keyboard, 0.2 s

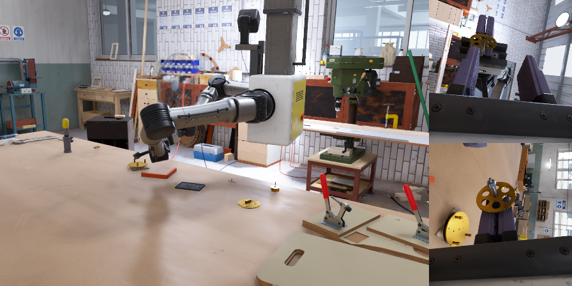R -271 377 1750, -88 26 -41, -21 -96 -16, 2. L -256 362 1671, -18 -13 98, -21 -96 -17, 50. Base. Camera 557, 0 22 98, 100 -1 0

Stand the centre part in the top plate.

R> f26 L> f25
